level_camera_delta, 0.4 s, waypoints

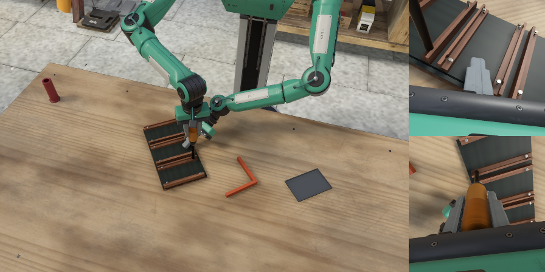R -37 936 791, -1 100 0, -97 -1 -23, 33. L -69 1092 856, -66 51 -55, -64 0 76, 0. Base. Camera 1122, 0 77 64, 100 0 0

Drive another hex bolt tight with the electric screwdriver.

R499505499500500499490 L501510500503500498503
